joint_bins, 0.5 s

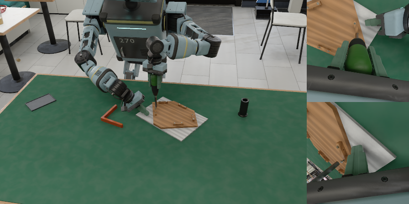R joints 97 -1 -78 57 94 -59 38, 555 152 781, -9 64 -76, 11 -76 -65, 0. L joints 114 42 -73 105 -96 100 44, 524 195 939, 11 -2 -99, -31 -95 -2, 36. Torso joints 365. Base. Camera 1769 449 1752, -79 -17 -59, -18 98 -4

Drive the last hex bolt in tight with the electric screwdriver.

128 128 128 128 128 128 128 0 127 127 127 128 127 127 128 52 128 128 128 128
